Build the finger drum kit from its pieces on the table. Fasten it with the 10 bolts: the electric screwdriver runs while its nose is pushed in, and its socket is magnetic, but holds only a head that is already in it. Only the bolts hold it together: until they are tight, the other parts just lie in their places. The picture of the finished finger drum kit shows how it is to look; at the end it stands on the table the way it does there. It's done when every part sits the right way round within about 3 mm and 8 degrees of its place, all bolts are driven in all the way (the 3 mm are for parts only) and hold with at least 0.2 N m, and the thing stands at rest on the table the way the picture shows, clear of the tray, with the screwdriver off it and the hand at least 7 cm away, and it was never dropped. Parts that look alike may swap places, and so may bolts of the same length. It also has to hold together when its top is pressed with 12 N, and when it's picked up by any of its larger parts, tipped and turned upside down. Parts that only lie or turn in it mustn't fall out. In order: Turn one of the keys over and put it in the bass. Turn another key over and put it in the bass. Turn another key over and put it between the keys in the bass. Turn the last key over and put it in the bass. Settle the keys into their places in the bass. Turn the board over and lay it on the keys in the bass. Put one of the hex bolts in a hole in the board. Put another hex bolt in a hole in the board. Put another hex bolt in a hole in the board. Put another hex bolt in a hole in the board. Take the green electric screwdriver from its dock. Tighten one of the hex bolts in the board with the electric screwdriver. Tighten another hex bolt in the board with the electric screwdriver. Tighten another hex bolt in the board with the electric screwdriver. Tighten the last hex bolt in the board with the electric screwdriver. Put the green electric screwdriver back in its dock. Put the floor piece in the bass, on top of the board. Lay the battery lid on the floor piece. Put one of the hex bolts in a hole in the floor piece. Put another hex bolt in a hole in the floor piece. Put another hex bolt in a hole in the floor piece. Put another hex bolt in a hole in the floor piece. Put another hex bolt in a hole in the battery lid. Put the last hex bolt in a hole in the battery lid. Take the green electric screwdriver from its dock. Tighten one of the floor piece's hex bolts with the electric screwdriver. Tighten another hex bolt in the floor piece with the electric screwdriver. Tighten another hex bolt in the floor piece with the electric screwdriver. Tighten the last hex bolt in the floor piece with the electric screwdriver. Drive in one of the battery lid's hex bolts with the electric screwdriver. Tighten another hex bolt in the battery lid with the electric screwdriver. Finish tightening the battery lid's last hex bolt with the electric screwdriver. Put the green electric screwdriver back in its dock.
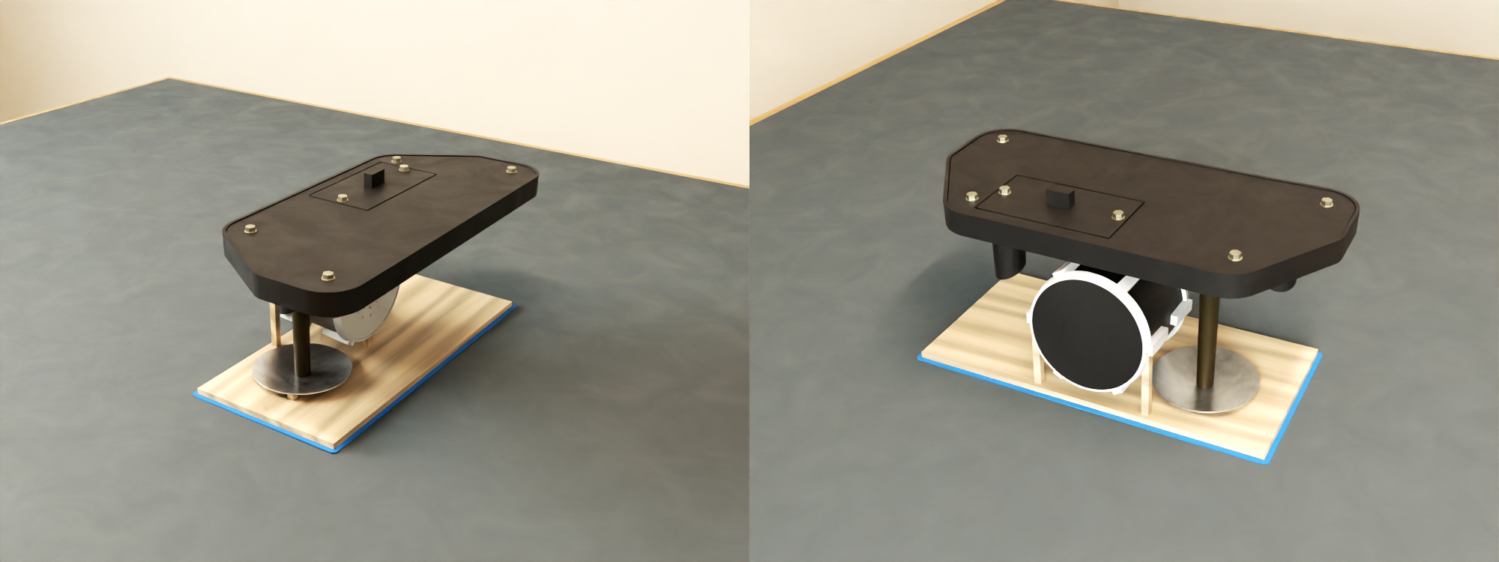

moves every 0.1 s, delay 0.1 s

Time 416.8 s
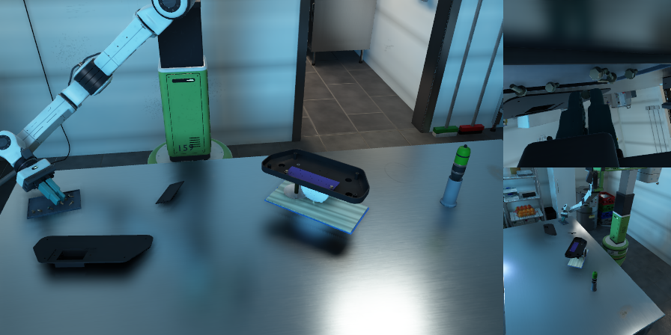C533 R365702512571554455553502585008e377640595

R538486484496497507500
R545488481494496508500
R549488481493495509500
R550487481493494510500
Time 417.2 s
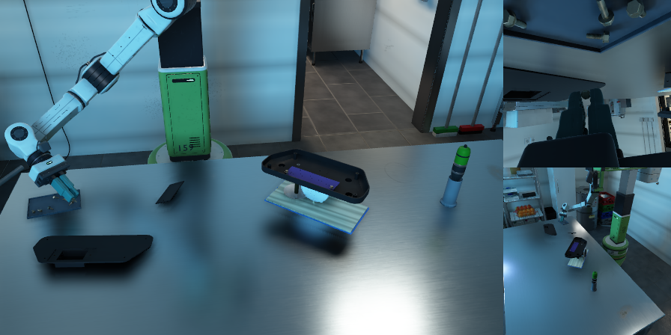C533 R382696505567558454548513587008e381644603

R549487481493494511500e510510505
R549488482493494512500
R550488482493493512500
R551487482494492512500
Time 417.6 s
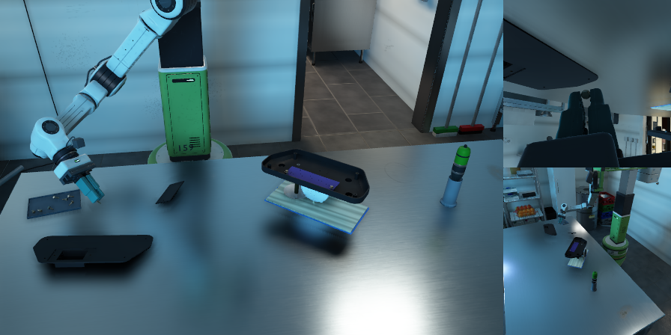C533 R403691497561565454537529588008e384647604

R552488483494492513500
R552488485493491513500e498500484
R552488486493491514500
R551488487493490514500e497497474
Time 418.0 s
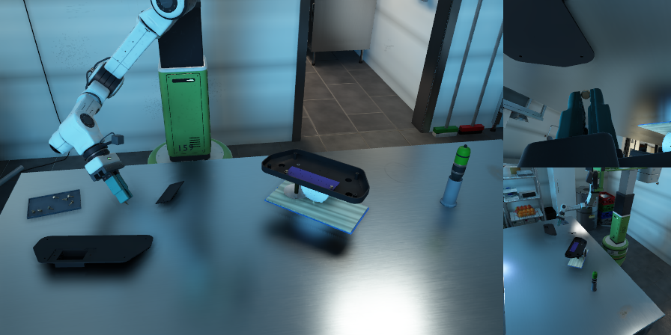C533 R428686489552572454516544588008e382646597

R551489489494490515500
R551489491494489515500e499497463
R551489493494489515500
R552489494495488516500e506496454
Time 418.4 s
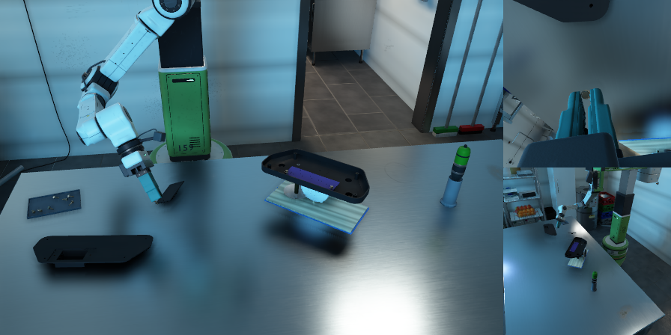C533 R447682485544578455494552585008e382645582

R553489496495487516500
R554490498496487516500
R554491501496487516500e522494443
R554492504496487516500
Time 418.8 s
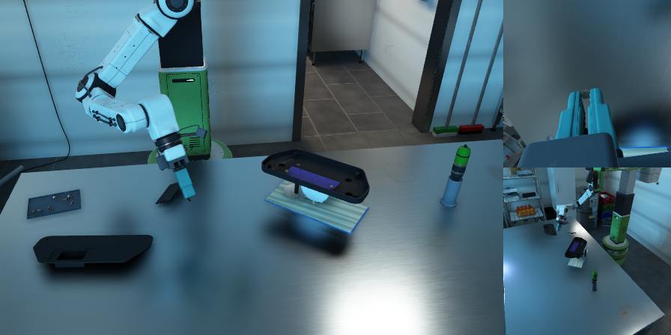C533 R469677484533584457466553578008e388642559

R553492505497487516500
R553492507498486516500e539486443
R553494509499486515500
R553494512499486515500
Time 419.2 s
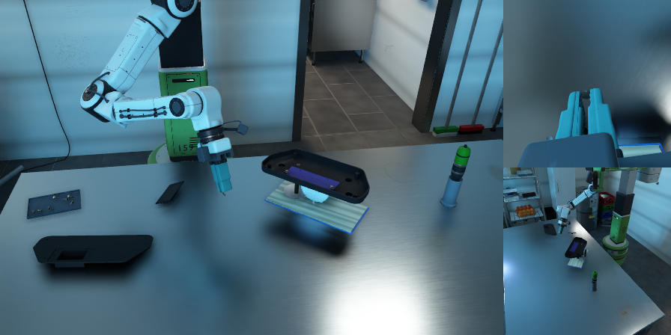C533 R492674487521589459440545566008e405636535

R552494513499486515500e555482456
R552494515500486514500e558478459
R552494517501486513500e560470461
R552494518501487512500e563465466
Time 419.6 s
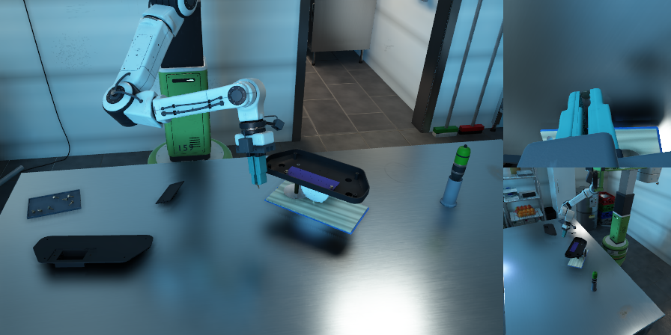C533 R514672492510592462420530552008e429626516

R551494519501487512500e566465474
R551496520501488511500
R550497520502488511500
R548498520502489510500
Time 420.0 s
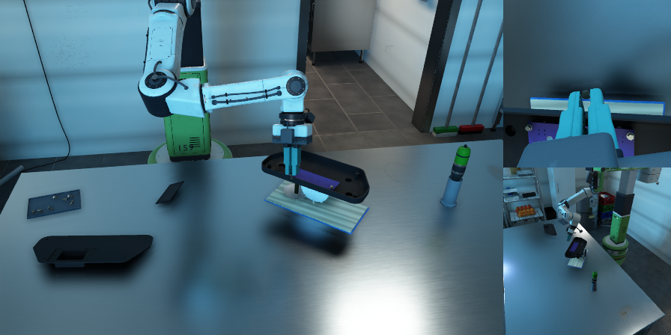C533 R536670500500593464408514536008e457615509

R545499519502491508500
R537503516502493506500
R528508513502494505500
R517511507
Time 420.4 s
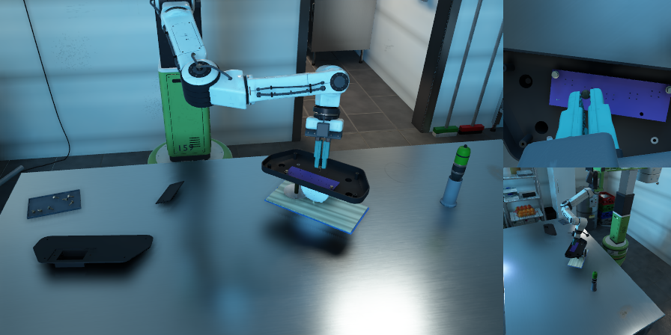C533 R553671508493594467403501525008e478611513

R508512503
R502508500e501507504
hold
R500501501
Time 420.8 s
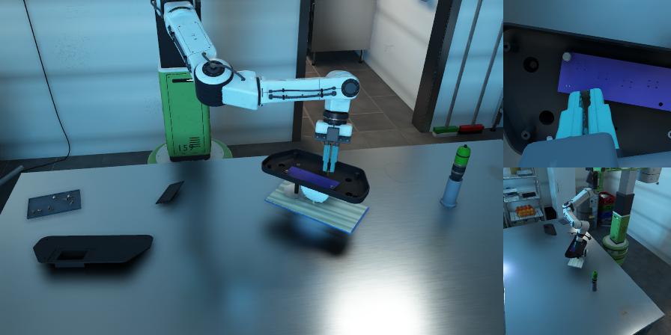C533 R557675509492594467403500523008e480613515

hold
hold
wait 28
R500500500
R500503501
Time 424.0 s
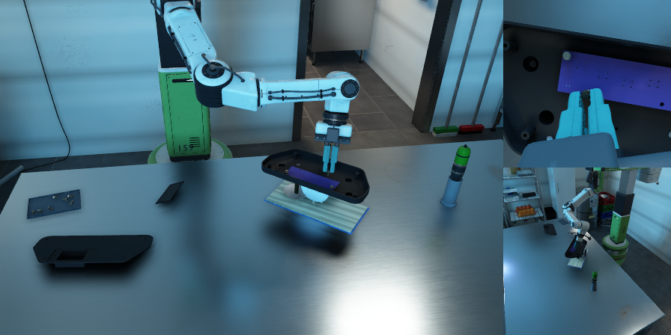C533 R557675509493594467403500523008e480613515

R501506502
R501507502
R500505501
hold
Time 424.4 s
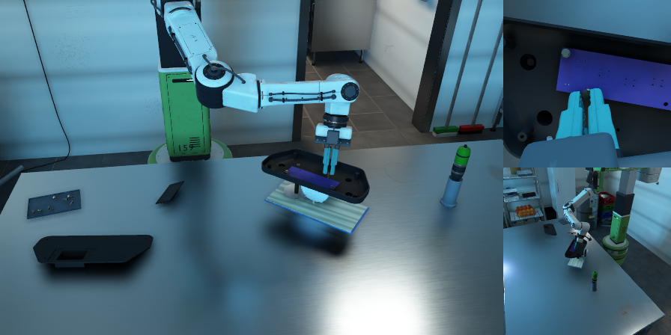C533 R557678510492594467403500523008e480614516

hold
R500500500
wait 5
R499500500
hold
hold
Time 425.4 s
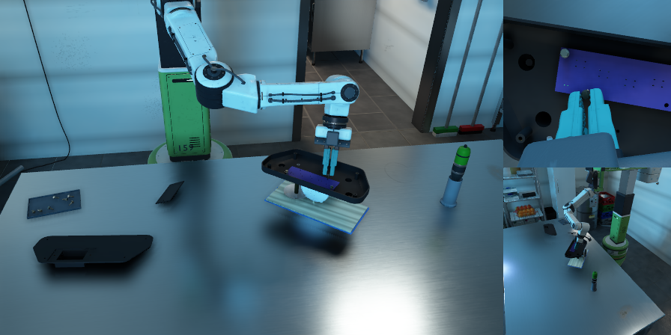C533 R557678510492594467403500523008e480614516

R500499501
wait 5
R500501500
hold
R500502500
R499502500
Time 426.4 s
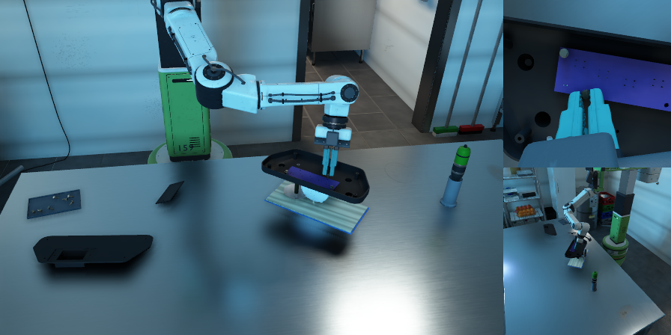C533 R557678510492594467403500523008e480614516

R499502501
hold
hold
hold
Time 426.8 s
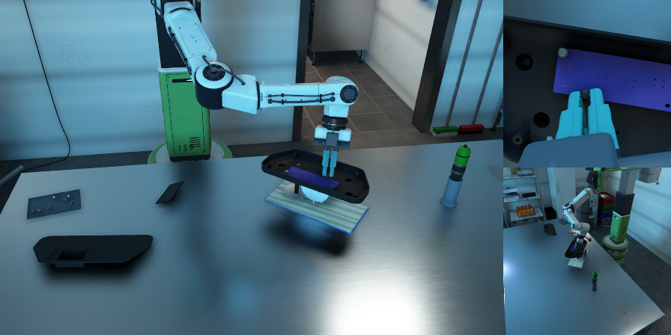C533 R557679510493594467403500523008e480615516

hold
hold
hold
R500500500
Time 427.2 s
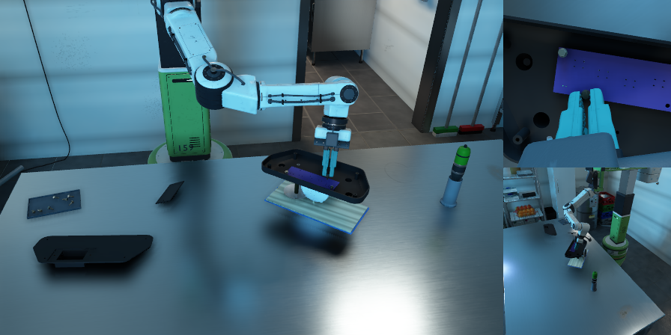C533 R557679510493594467403500523008e480615516

hold
R501500500
R501500500
R500501500
R500501500
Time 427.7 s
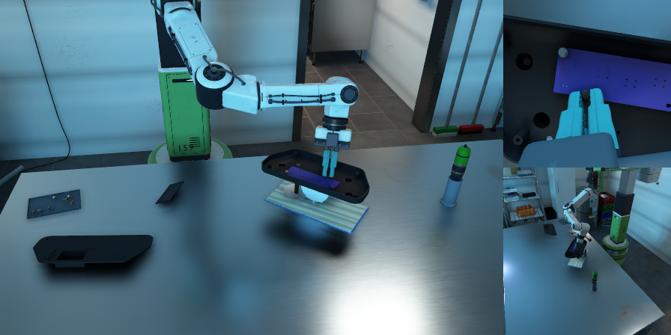C533 R557679510492594467403500523008e480615516

hold
hold
hold
hold
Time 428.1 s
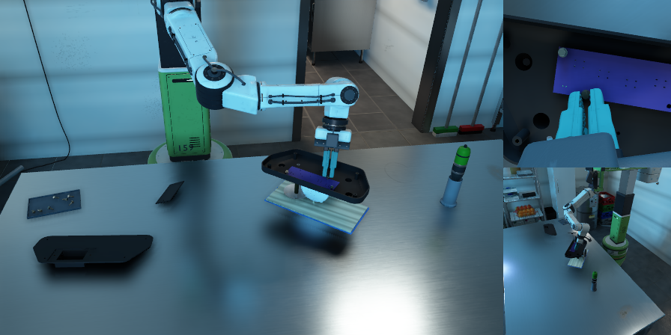C533 R557680510492594467403500523008e480615516

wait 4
R500500500500500500507
hold
hold
hold
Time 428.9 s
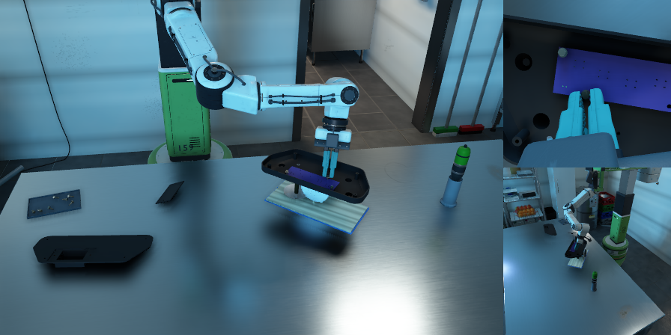C533 R557680510492594467403500523011e480615516

hold
hold
hold
hold
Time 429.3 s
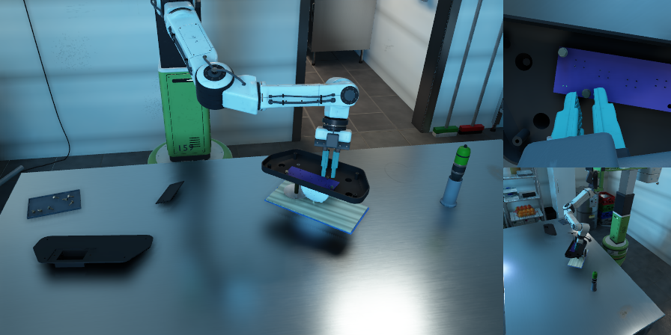C533 R557680510492594467403500523015e480615516

hold
hold
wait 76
R500499500
R500494501
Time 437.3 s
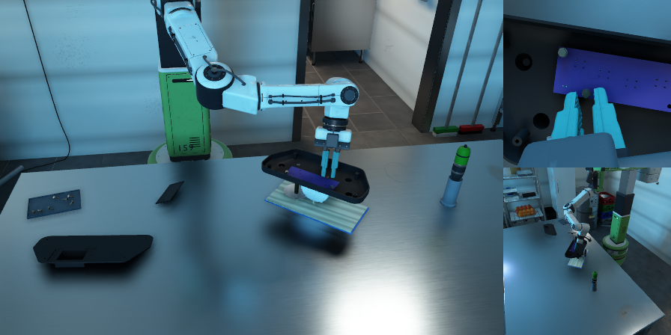C533 R557680510492594467403500523015e480615516

R499488501500500500504
R492484500500502499500
R483483500500505498500
R470485500500509497500e472494487
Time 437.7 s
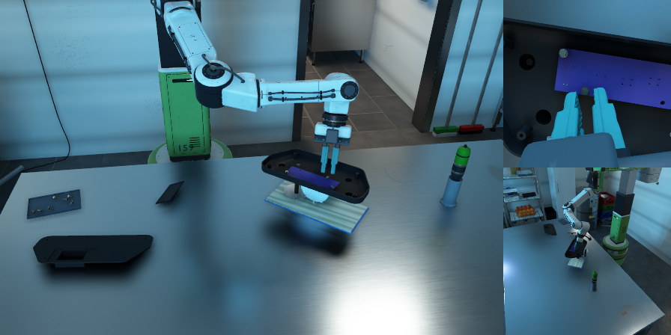C533 R553674510493594467403502526019e476613514

R459489501500514496503e462494486
R451492501499517495500e455491485
R447492502499519494503e451492488
R446492501500521493500e449489490
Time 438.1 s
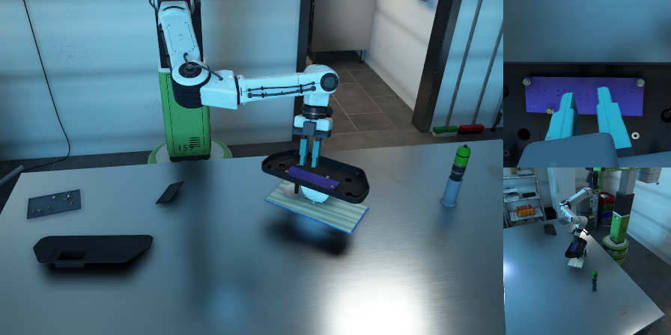C533 R537670510493594468410508544026e459610508

R446492501500523493503
R445494500499524493500e448488496
R445498501500524493504
R444501500500525493500
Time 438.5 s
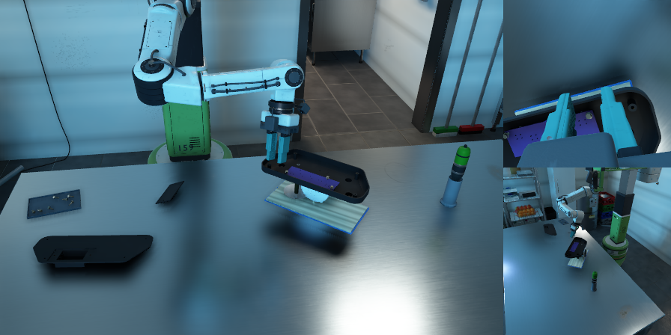C533 R511667510493595469434519573032e436606506

R444505501500526492503
R445506501499526492500
R446506501499527492504
R447506500499527493500
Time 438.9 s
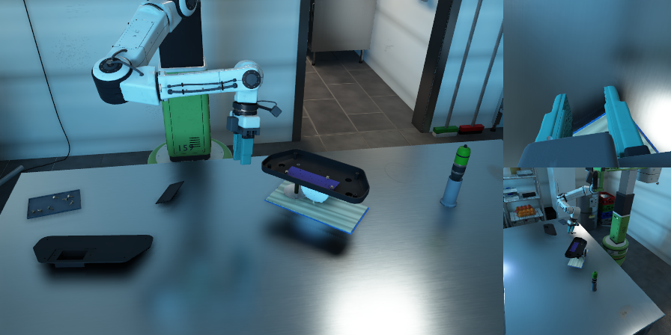C533 R491669511493596471464525590039e410611515

R446506500499528493503
R446507501499528492500e445513545
R446507501499528492500
R446508502500528493500
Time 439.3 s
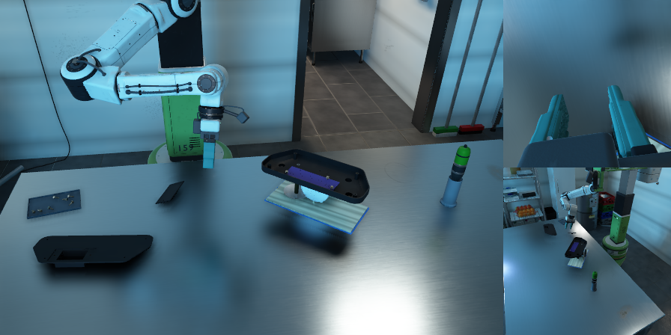C533 R465673511493596473512528595042e386615534

R446508501499528493500e458508558
R446509501499528493500
R447510501499528492505
R447511501499528493500
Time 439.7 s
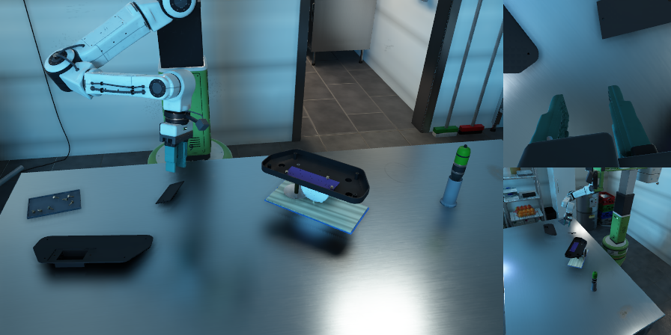C533 R445676511493596474547526584042e370618559

R447511501499528493500e482506559
R447511501499527493500
R446511501499527494505
R447511501499526494497e497506546
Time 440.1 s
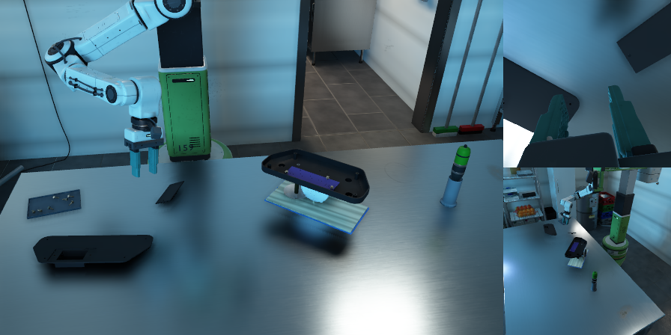C533 R423681511493597476579520558047e364620583

R448512500499526494500
R448512501499525494500
R447512501500524495507e504506531
R447512501500523495500
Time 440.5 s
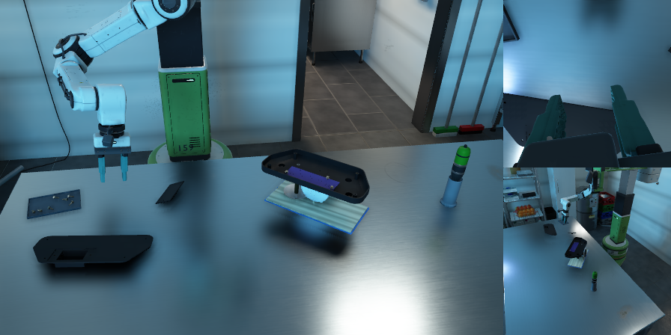C533 R397687512493597478597511519044e364623599

R447513501499523495500
R447513501499522496500
R447514501499521496500e505508511
R450513501499519496500
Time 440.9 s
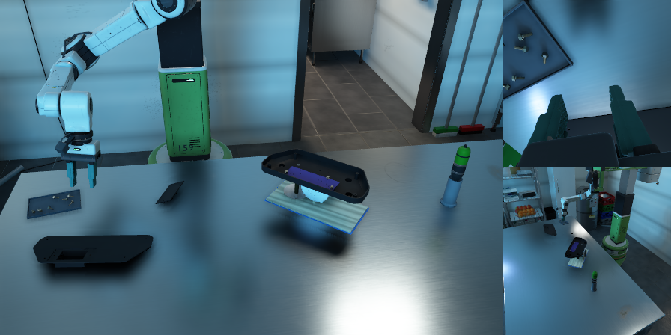C533 R378692512493598480599505491044e366625605

R454513501499516497500
R462513501500512498500
R473515500500509499500
R485515500500505500500
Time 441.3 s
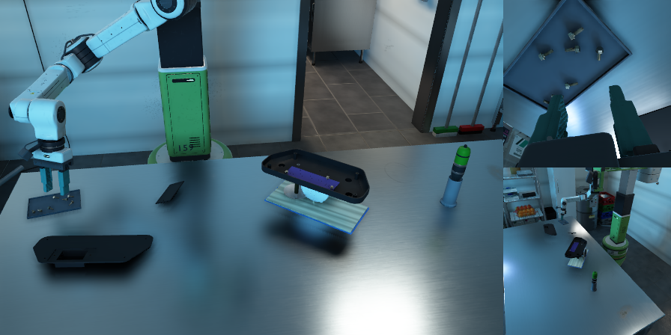C533 R358699512493598481595500468044e367627605

R494513500499502500500
R498508500
hold
hold
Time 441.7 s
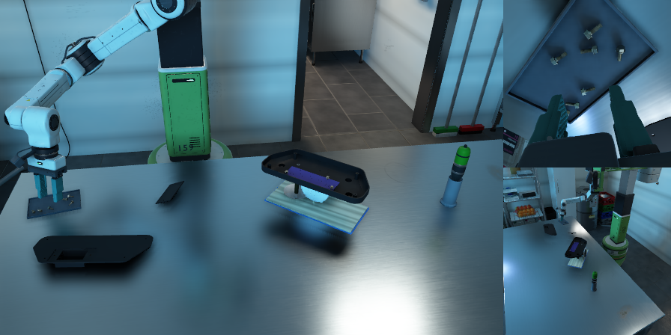C533 R357702512493598480594500466044e368629605

hold
hold
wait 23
R500500500501500500495
R500501500502500500500
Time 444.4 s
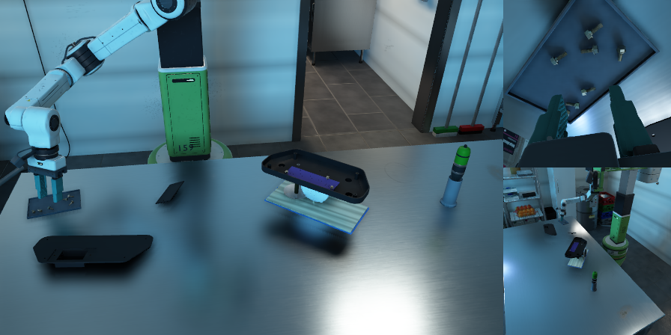C533 R357702512493598480594500467044e368629605

R500502500503500499495
R500503500503500499500
R500503500504500499495
R501503500504500499500
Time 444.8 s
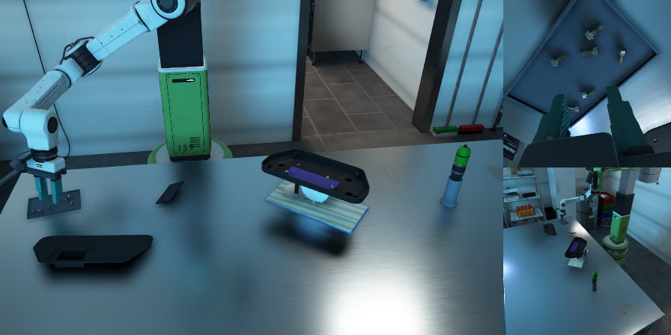C533 R357704512495599486594500467039e367628602

R500503500504500498500
R500503501504500498500
R501503500504500499504
R500503500504500499504
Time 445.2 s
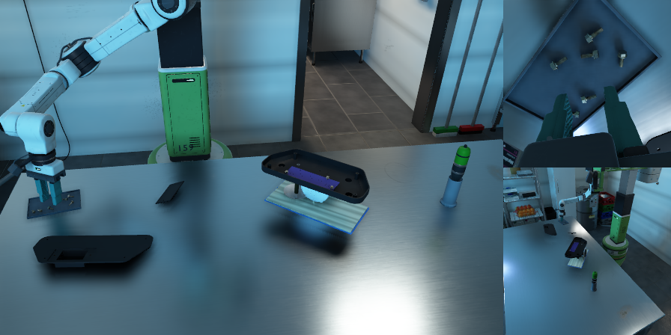C533 R357705512496600491594500467033e367627598

R500503500504500499504
R500503500504500499504
R500503500504500498504
R500503500504500498500
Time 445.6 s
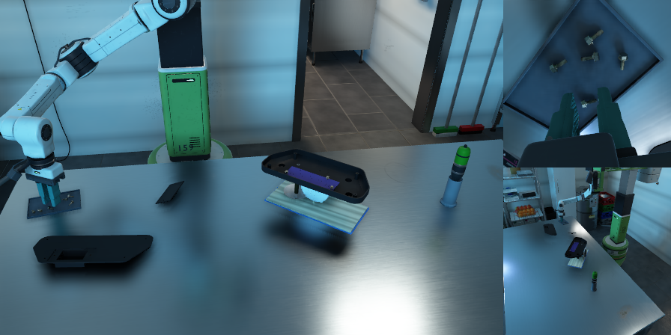C533 R357707512499600497594500467021e366627594

R500503501503500499500
R500504500
R500505500
R500506500
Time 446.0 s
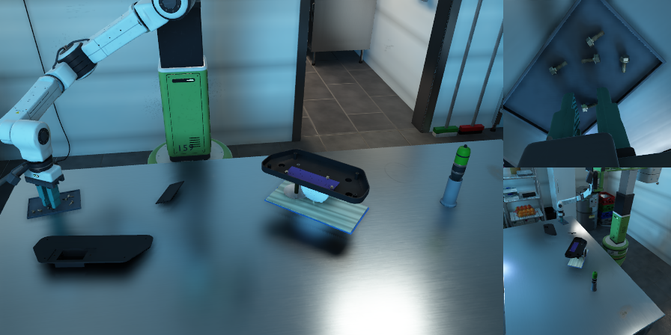C533 R357709512500600500594500467021e367627592

R500506500
R500504500
hold
hold
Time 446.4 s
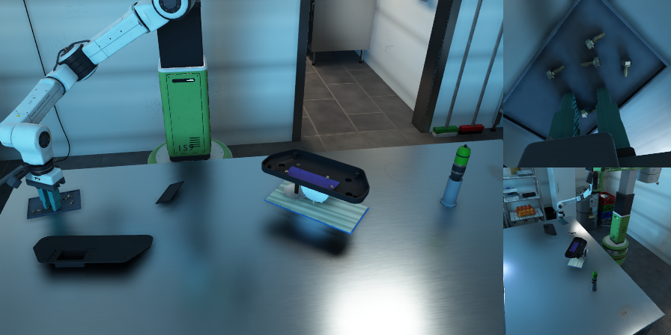C533 R357710512500600500594500467021e367628591

hold
hold
R500499500500500500497
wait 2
R500500500500500500497
R500500500500500500497
hold
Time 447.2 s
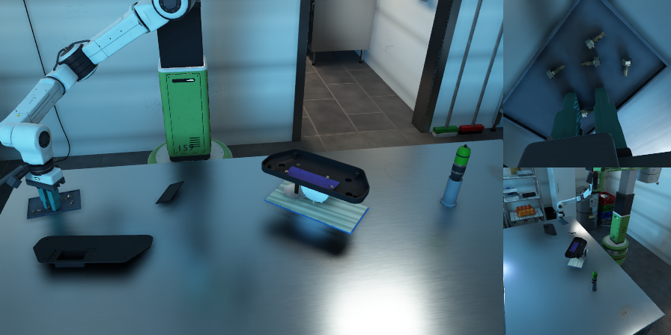C533 R357710512500600500594500467017e367628591

R500500500500500500497
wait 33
R500496501
R500491502500501500500e500499503
R500490503500506500500
R501494503500512500500
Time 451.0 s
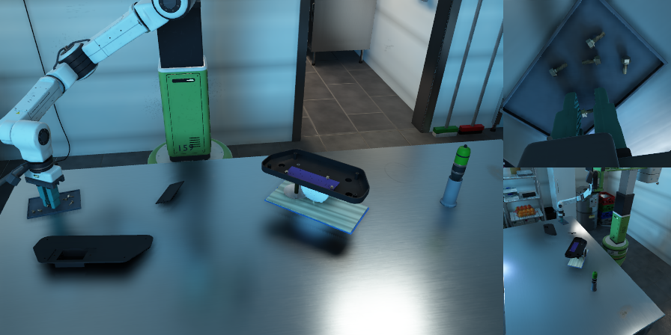C533 R357707513500600500593500463017e367627593

R501497503501517500500
R501499504501519500500
R500501504500517500500
R500502503500514500500
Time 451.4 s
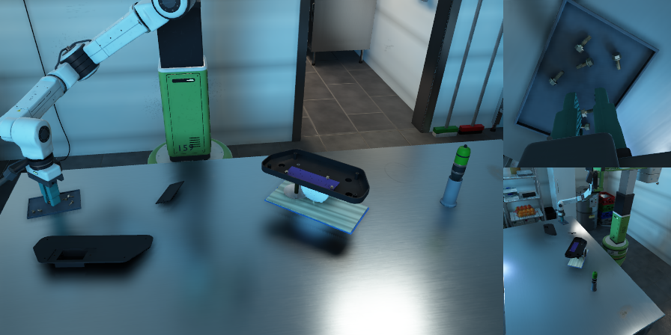C533 R357707514500600500581501441017e368629594

R501503502500510500500
R501505502500506500500
R500506501
R500506501
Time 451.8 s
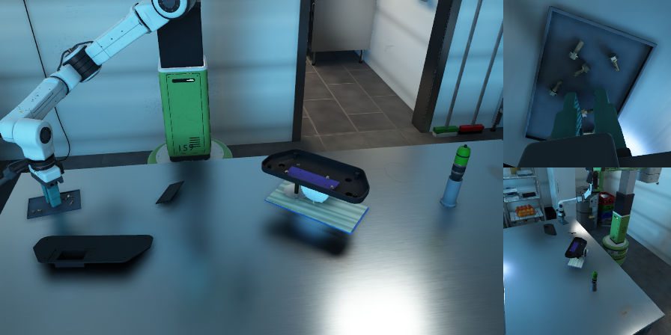C533 R357709515500600500575501433017e369630595

R500505500
R500502500
hold
hold
hold
R500500500500500500507
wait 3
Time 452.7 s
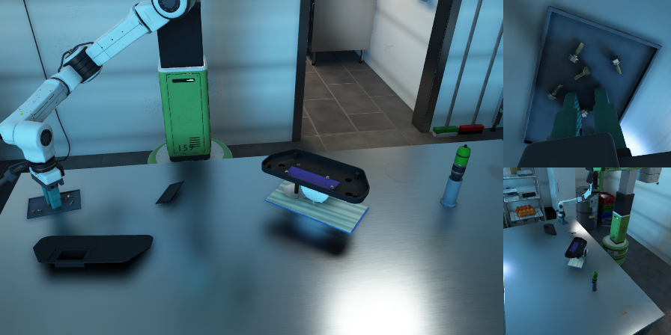C533 R357710515500600500575501433017e369631594

hold
hold
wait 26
R500499500
R500494500
